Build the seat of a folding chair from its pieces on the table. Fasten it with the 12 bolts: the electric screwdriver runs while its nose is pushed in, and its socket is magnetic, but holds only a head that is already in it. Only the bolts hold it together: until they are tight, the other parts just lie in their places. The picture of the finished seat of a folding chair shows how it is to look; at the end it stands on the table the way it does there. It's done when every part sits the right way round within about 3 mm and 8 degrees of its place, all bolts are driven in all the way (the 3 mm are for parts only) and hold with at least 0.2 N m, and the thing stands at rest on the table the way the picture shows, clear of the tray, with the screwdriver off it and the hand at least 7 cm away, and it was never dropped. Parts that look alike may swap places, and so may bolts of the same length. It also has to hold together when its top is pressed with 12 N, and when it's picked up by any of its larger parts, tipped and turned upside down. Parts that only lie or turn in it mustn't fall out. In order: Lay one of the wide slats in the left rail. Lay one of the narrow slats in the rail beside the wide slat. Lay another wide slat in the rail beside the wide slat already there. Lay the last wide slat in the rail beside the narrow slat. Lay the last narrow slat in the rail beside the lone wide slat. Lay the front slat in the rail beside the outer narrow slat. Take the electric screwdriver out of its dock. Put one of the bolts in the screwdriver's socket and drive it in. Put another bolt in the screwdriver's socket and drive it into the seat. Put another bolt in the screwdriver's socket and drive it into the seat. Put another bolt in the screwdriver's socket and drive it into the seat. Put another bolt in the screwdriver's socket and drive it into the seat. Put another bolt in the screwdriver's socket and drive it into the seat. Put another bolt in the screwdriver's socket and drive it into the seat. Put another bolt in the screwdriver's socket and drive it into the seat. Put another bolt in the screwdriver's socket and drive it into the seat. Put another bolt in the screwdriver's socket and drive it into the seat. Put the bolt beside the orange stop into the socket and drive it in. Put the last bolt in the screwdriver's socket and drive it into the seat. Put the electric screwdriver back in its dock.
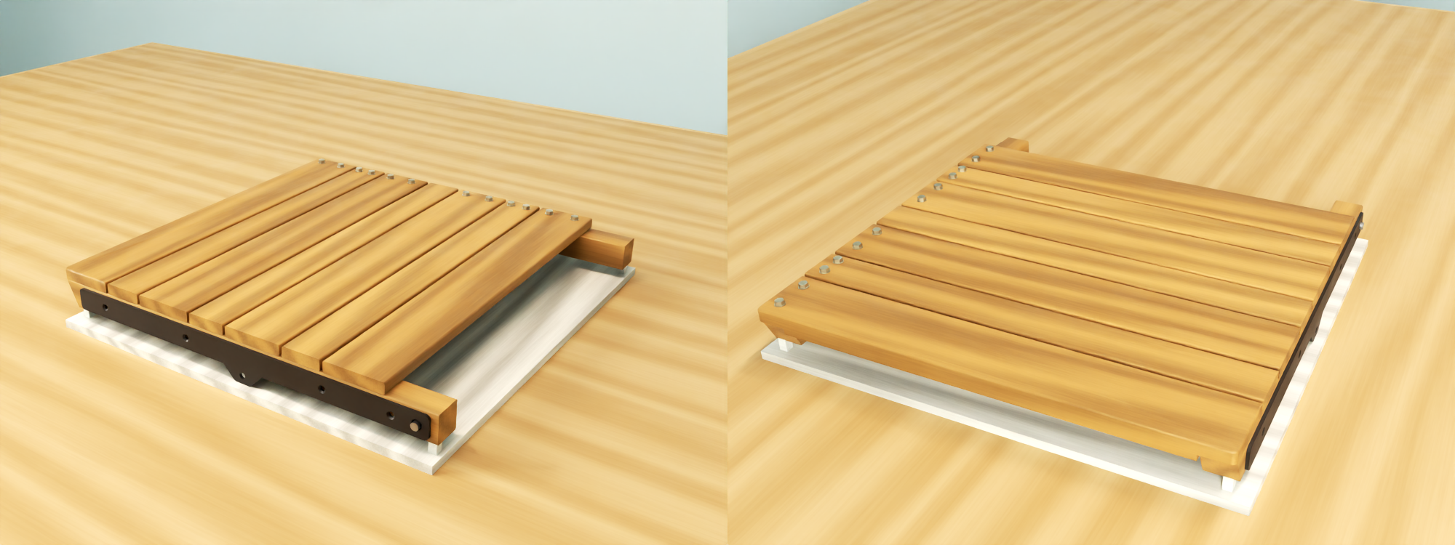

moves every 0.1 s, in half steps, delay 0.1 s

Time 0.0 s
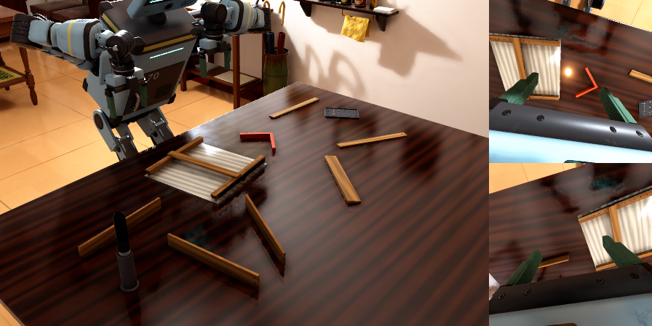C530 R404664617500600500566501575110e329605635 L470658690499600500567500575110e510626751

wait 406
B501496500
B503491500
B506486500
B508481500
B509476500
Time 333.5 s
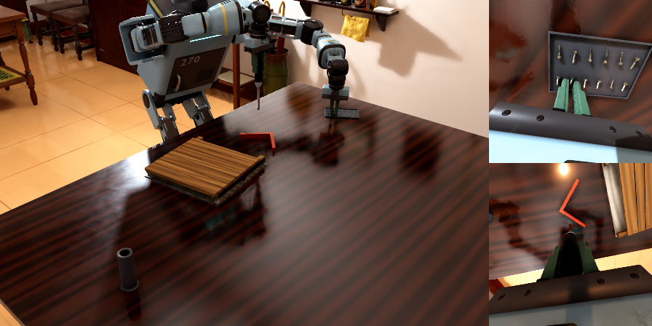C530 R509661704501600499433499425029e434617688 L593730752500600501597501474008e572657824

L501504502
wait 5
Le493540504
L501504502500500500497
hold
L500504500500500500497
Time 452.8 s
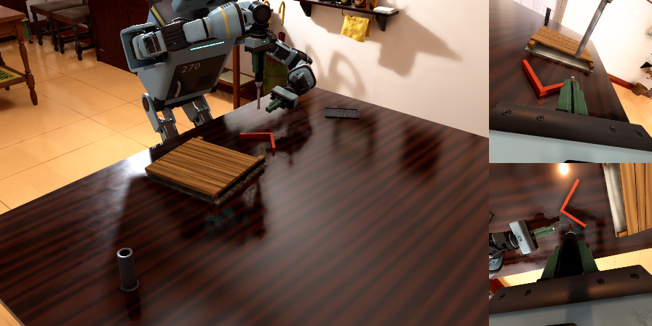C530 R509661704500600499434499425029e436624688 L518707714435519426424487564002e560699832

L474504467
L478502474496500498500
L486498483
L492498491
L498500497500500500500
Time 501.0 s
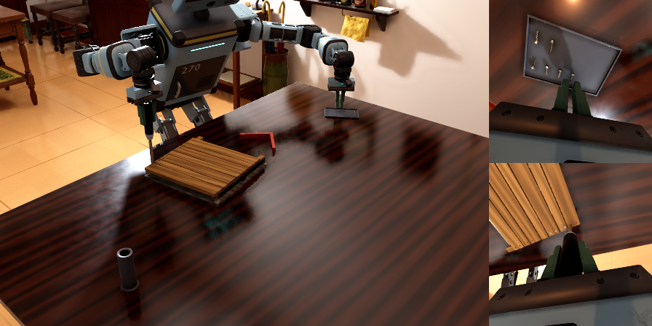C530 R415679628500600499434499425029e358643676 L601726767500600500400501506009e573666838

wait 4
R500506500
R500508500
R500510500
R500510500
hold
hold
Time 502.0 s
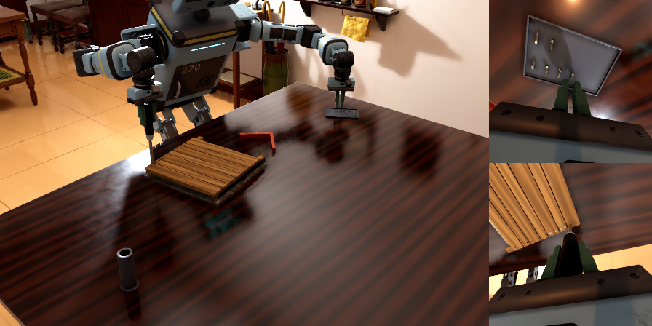C530 R415680628500600499434499425029e358643676 L601726767501600500400501506009e573666838

hold
hold
Re499518498
R500510500
hold
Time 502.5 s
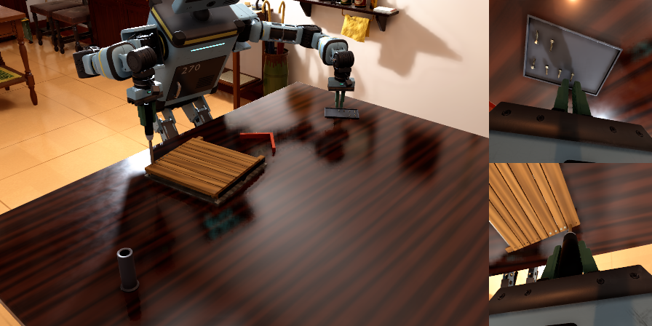C530 R415680628500600499434499425029e358644676 L601726767500600500400501506009e573666838

hold
R500510500
hold
R500512500
hold
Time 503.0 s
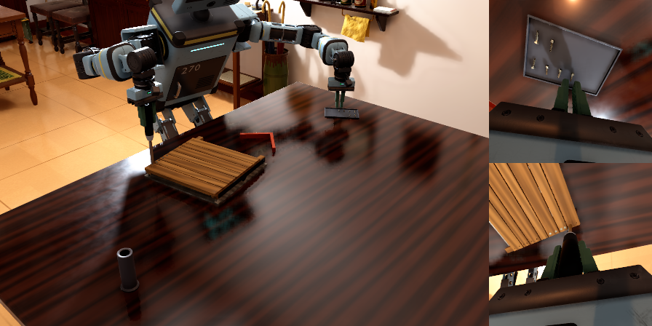C530 R415680628500600499434499425029e358645676 L601726767501600500400501506009e573666838

hold
hold
R499512498
hold
hold
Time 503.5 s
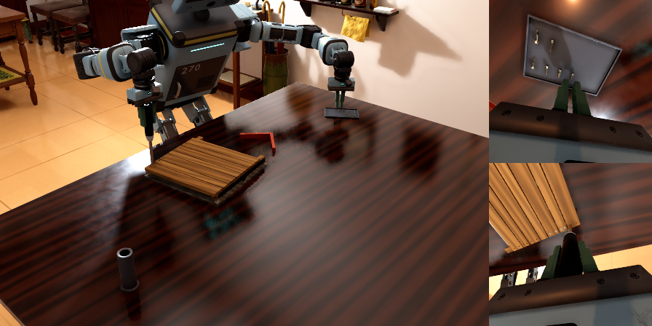C530 R415681628500600499434499425029e358645676 L601726767500600500400501506009e573666838

R500510500
hold
R500512500
hold
hold
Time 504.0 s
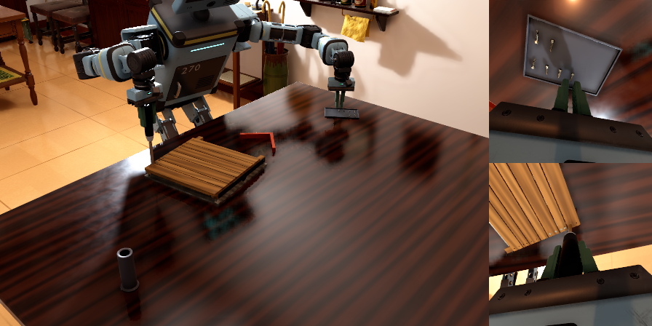C530 R415681628500600499434499425029e358646676 L601726767500600500400501506009e573666838

hold
hold
R500512500
L499504498500502500500
L499508496500504500500
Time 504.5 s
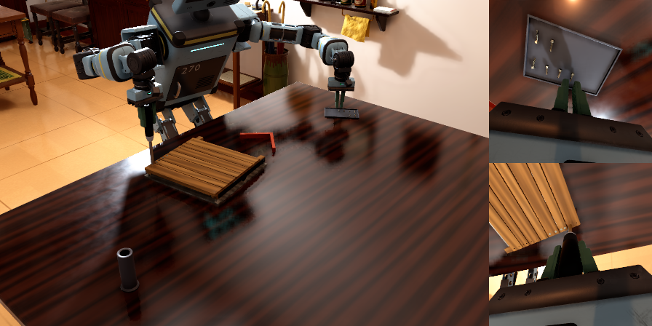C530 R415681628500600498434499425029e358646676 L601726767501600499400501506009e573666838

R499512498 L499510496500504500500
L499510496500504500500
L501510497
L501510497
L500508500
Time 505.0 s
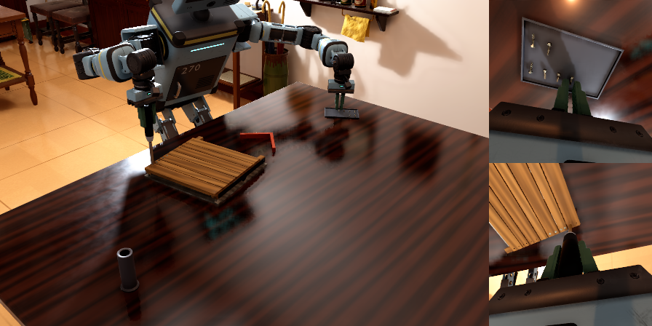C530 R415681628500600499434499425029e358646676 L601728766500600499400501509009e573667838

R500512500 L500508500
L500506500
hold
L501504497
hold
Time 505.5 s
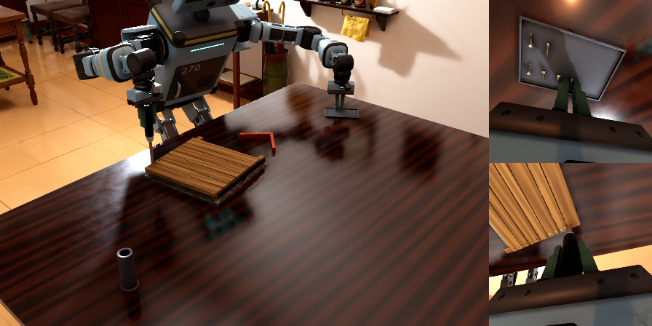C530 R415681628500600499434499425029e358646676 L601730766500600499400501509009e572668837

R500512500 L500506500
hold
hold
hold
R502512499 Le494528499
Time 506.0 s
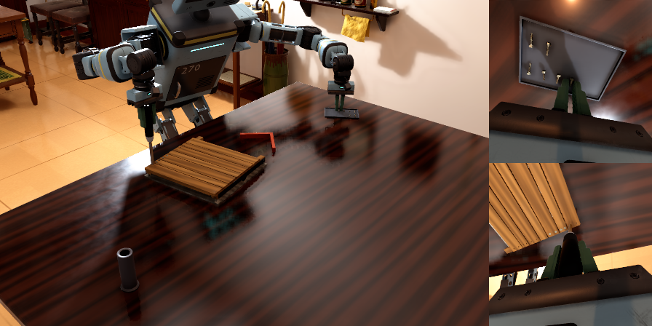C530 R415681628500600498434499425029e358646676 L601730766501600499400501509009e572668838

L499506498500500500497
hold
R499512498 L502506499500500500497
hold
L502506499
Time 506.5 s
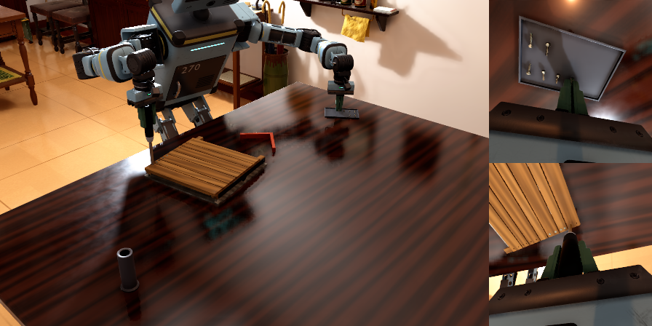C530 R415682628501600499434499425029e358645676 L601730766500600499400501509002e572671837

hold
L500506500500500500504
hold
hold
hold
hold
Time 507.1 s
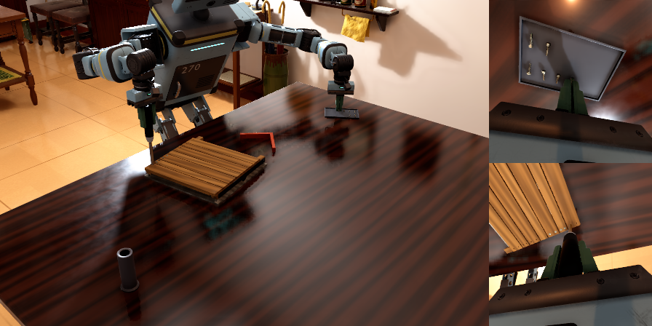C530 R415682628501600499434499425029e358646676 L601730766501600499400501509002e572671838

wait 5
L500504500
R502508499 L500500500
R502504499 L500494500
R502492499 L497482499
R504482502 L493468497498502501500
R512470511 L481464496494504506500
R525458524 L464468492489506509500
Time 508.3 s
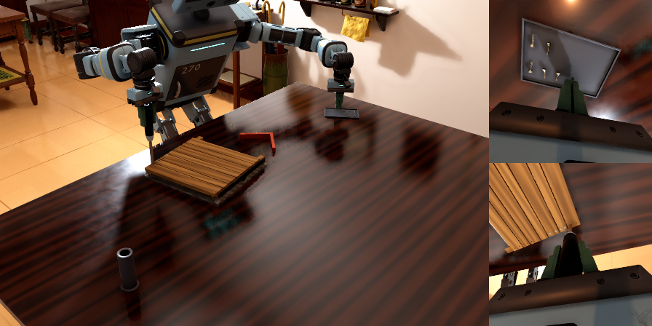C530 R416680628500600499433499425029e359645676 L600726766500600499400500510002e572670838

R540464536 L443474489483510514500
R553474542 L425478484477514520500
R567480552 L416482481474514522500
R576480562 L410484475471514521500
R577480564 L407486470471516521500
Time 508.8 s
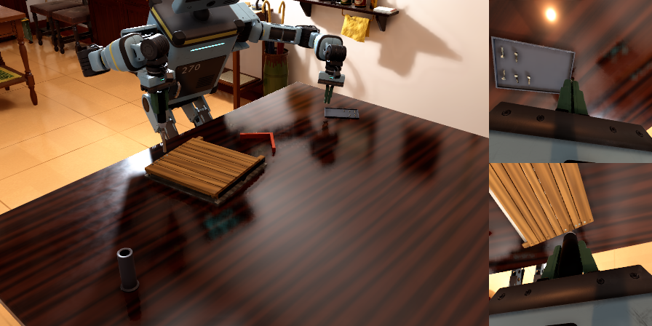C530 R430671640500600499433499425029e367641673 L581718762484597480403488522002e571669848

R576480558e547480491 L405486464469516522500
R578484557e549468494 L406484458465516523500
R580486560e551464498 L410482456462516522500
R575484561 L412484452461516521500e495512508
R570484557 L413490447461514521500
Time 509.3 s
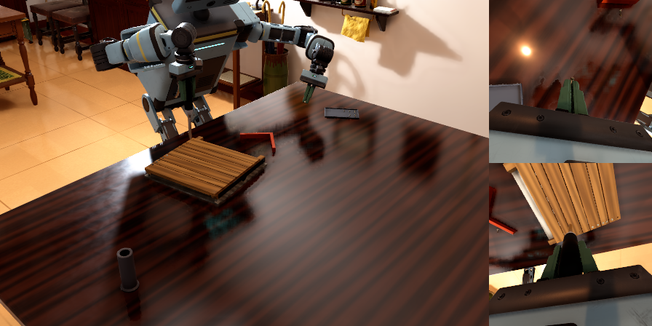C530 R451667657500600499434499425029e381634672 L556714751461581456411480541002e569672851

R570486557 L416490440460512519500
R573492560 L417492435459512517500
R576488562 L425486432459512517500
R578486561 L435484433459510517500
R574488559e571478514 L441486431459508515500
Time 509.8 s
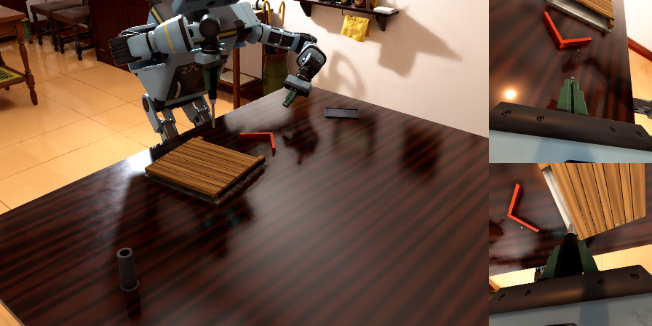C530 R469664671500600499434499425029e395630672 L536711736445556438419484557002e568681847

R570492557 L441488431459506515500
R571492558 L440486429461506513500
R574492562 L443490430464504514500
R574490562 L449492436470502510500
R571490558 L455494446480500506500e476540451
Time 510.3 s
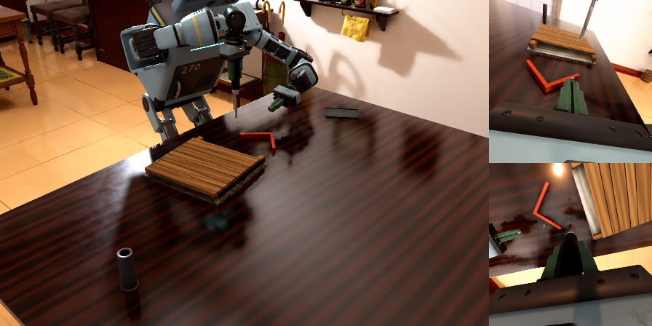C530 R489662688500600499434500425029e415626677 L520708717435523428425496566002e561699833

R568492556e567484537 L464496459491500504500
R561496553 L473500470497500502500
R547498543 L484500479
R533502529 L492502488
R517502515
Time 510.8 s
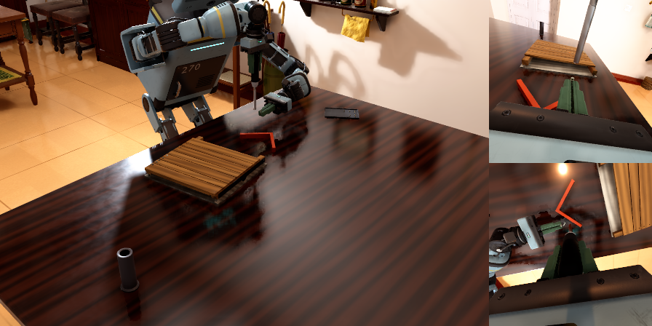C530 R507661703500600499434499425029e434623688 L511707705434513426425500566002e556705822

R507504507
R502504503 L498498501
hold
R500498500
hold
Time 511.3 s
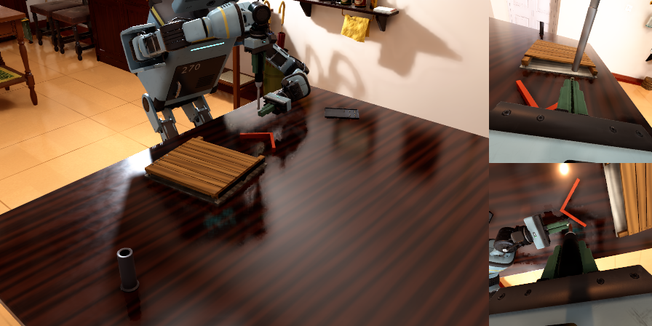C530 R509662704501600499434500425029e435623688 L511707705434514426425500566002e556705822

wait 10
L499500498
L496498498
L495496496
L495496496
L495496496
L495496496
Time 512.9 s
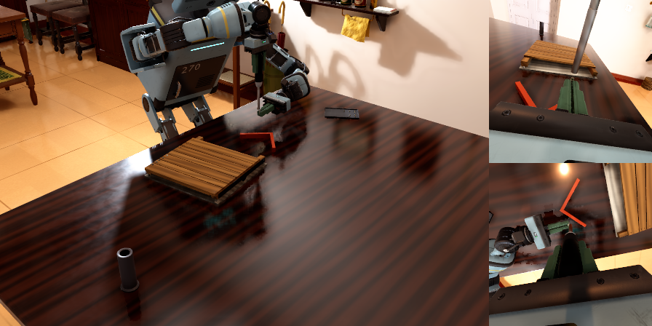C530 R509662704501600499434500425029e435623688 L510706705434514426425500566002e556704821

L493494497
L494494499
L497494499
L500494500
L502494499
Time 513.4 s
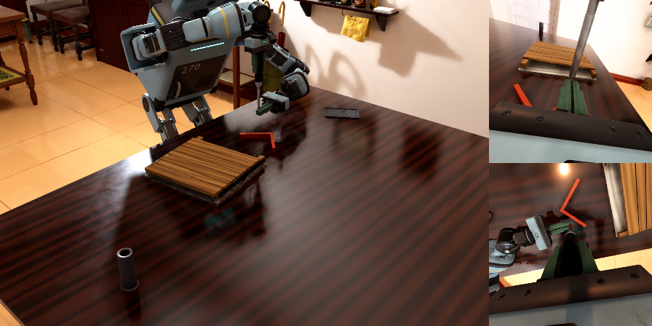C530 R509662704501600499434500425029e435623688 L509705704434514426425500566002e557704820

L502494499
L499490498
L499486498
L499482498
L497480499
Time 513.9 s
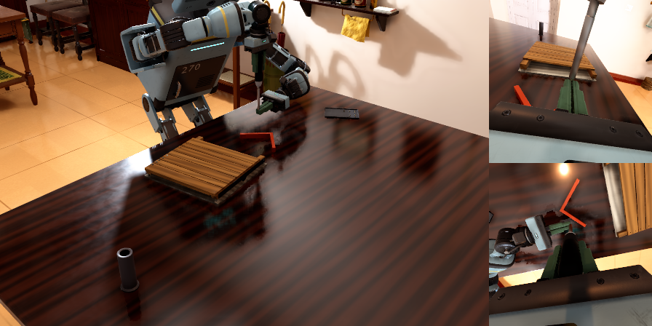C530 R509661704501600499434499425029e435623688 L509704704434514426425500566002e558703820

hold
hold
L500494500498500501490
L500494500498500501504
L500498500
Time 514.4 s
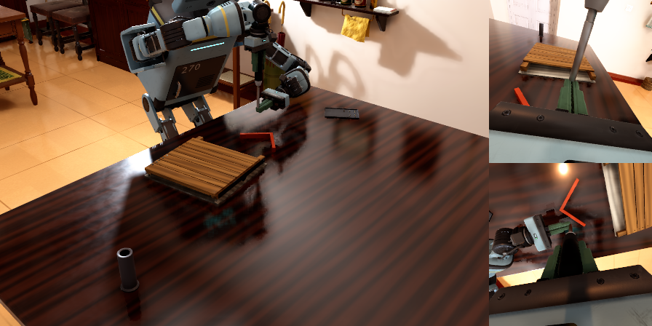C530 R509660704500600499434499425029e435623689 L509702704434515426425500566002e558701820

L499500498
hold
L500498500498500501500
hold
hold
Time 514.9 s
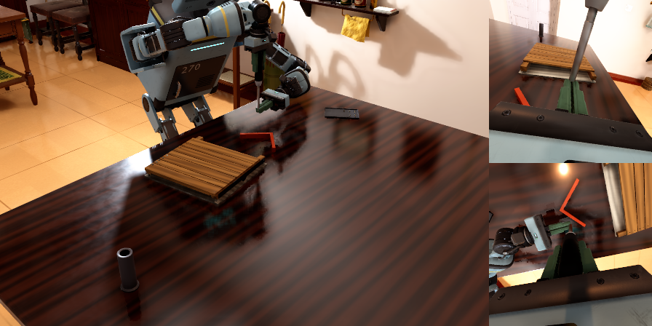C530 R509661704500600499434499425029e435623689 L509702703434514426425501566002e558702820

hold
hold
hold
hold
hold
